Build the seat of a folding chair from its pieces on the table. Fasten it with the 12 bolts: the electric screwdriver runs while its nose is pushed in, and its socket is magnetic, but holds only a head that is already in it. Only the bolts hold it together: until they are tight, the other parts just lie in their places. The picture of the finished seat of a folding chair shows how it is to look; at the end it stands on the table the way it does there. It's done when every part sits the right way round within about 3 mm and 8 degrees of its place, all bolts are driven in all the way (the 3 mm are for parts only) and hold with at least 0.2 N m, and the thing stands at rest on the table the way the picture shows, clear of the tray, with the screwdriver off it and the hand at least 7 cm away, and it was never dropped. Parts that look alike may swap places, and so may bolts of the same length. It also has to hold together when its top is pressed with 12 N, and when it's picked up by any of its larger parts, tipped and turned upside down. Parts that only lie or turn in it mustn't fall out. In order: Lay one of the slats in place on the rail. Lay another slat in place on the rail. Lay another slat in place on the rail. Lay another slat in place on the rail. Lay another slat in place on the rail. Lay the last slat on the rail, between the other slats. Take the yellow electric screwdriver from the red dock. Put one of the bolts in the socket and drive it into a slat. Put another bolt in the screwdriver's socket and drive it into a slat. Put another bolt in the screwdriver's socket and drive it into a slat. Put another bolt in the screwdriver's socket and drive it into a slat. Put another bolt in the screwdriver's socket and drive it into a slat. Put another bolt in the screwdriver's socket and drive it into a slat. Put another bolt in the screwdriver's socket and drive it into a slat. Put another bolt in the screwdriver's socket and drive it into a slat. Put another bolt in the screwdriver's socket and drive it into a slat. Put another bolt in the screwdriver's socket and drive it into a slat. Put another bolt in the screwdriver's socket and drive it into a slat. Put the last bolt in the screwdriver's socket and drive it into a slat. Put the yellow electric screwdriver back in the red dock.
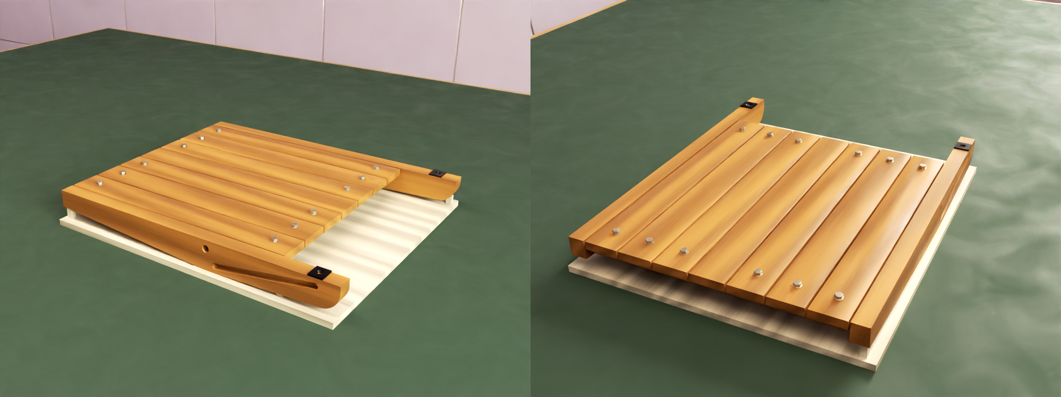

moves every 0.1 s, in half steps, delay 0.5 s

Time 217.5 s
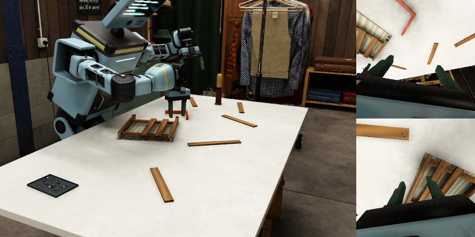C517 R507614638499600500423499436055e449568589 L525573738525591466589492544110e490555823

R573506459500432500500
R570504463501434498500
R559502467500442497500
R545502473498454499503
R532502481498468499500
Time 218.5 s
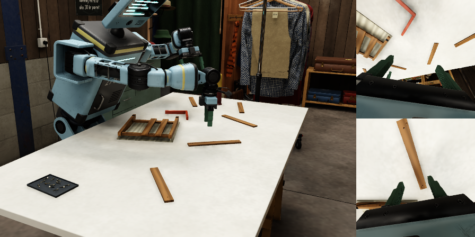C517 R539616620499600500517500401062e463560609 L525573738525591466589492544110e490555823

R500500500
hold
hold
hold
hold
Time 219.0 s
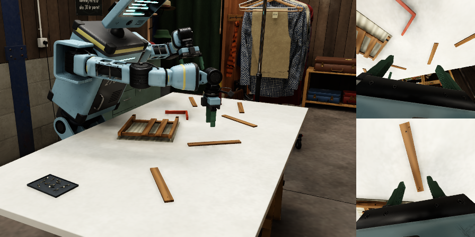C517 R540616619500600500520500402058e464560610 L525573738525591466589492544110e490555823

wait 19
R498506499500500500495
R492524497
R485548494500500500493
R476570495500500500493
R472578497500500500494
R478568499
R490548497
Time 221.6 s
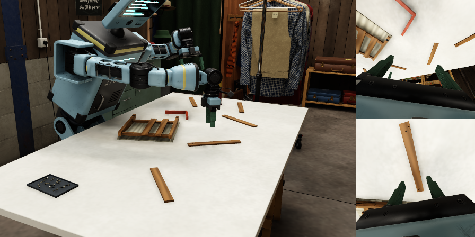C517 R539620619500600499520500402048e463561609 L525573738525591466589492544110e490555823

R496534499
R498526499
R498518499
R501510498
hold
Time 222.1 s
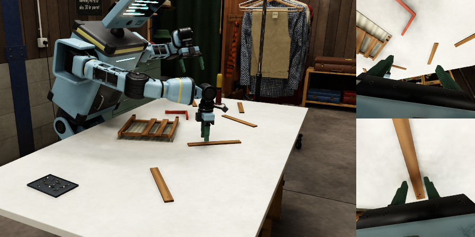C517 R534636618499600499520500402043e459570605 L525573738525591466589492544110e490555823

hold
hold
hold
hold
hold
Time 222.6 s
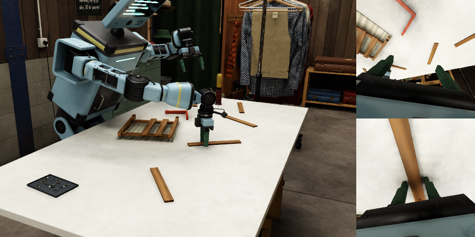C517 R534640618499600500520500402043e459572606 L525573738525591466589492544110e490555823

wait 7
R500500500
hold
R500498500500500500460
R501498498500500500460
R501500498500500500463
R502500501
R500496503 L502500497498502499495
R500480503 L512504487493506500500
R499460502501502498500 L525508474484512501487
R494448511511512498500 L537512453474520498500
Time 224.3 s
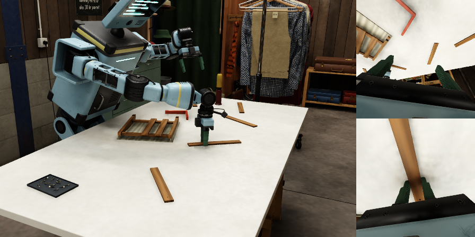C517 R534639618499600500520500402029e459572605 L525573738525591466589492544110e490555823

R485446524520522500500 L547516437465528497491
R478450536529532502500 L540518433462528494500
R474456545535536503500 L526516435460526493491
R473462550537538507500 L504512438462526491500
R476462549536538509500 L480510440462524491491
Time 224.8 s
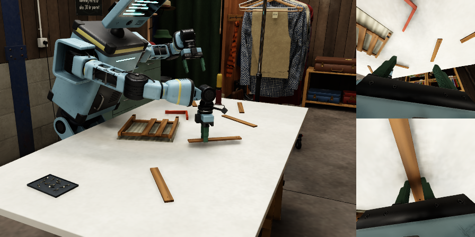C517 R533632619500600503517503401029e458569602 L530575732522586454593496537095e491557823

R477460548537538510500 L452512444464522491500
R477456548538536513500 L430512450464522491492
R475456546538534516500 L416508455464520491500
R475458546540534517500 L411506459466518492494
R475460546540532520500 L416506462469516492500e484500511
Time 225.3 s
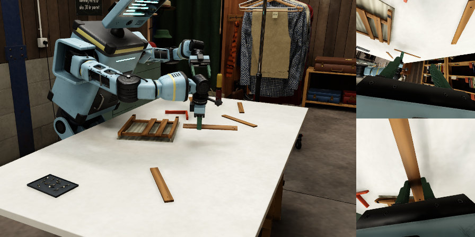C517 R526619632503594535480535408029e451571593 L533580713509561421599498511068e491564821

R477458545538530523500 L428506466473512492500
R477458545536528525500 L448504473482508494500
R475460546538526526500 L466504482490506497500
R473458547540524527500 L484500491
R471456546538522529500 L495500496497502500503
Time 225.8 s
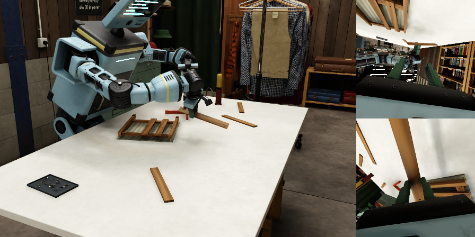C517 R520609644505578562449556434029e445577588 L512582702499536407600491496054e486564825

R471456546538520529500
R471456543539518531500 L500500500500500500495
R472454541539516534500 L500500500
R473452540539514534500
R475454541539510534500
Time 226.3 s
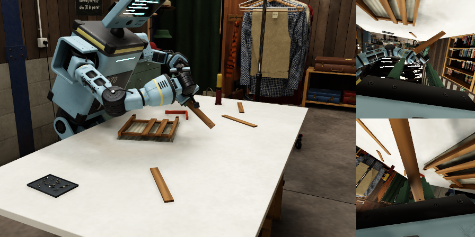C517 R513597657506553584423556470029e439584585 L504582698496526404599488492057e485568825

R477456540539508534500
R480460537534504531500
R483468530528502526500
R487478520521502518500
R493486512513500510500
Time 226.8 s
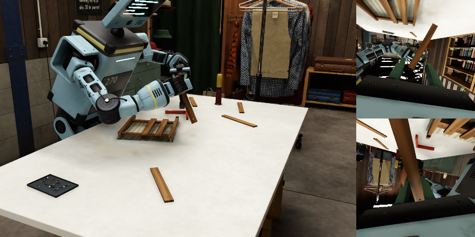C517 R505584668508522597406533500029e433592586 L504582698496526404599488492052e485568825

R499492504506500505500
hold
hold
hold
hold
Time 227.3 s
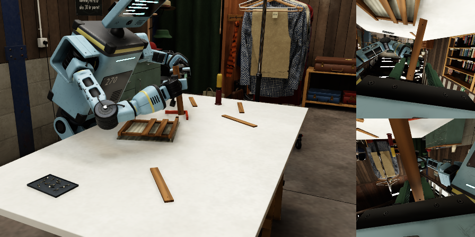C517 R501576675508500600401511507029e430598588 L504583698496526404599488492052e485568825

B499499500
B492495500
B481487499
R493498500 B470479499
B465475499
B467477499
B477484499
B490494500
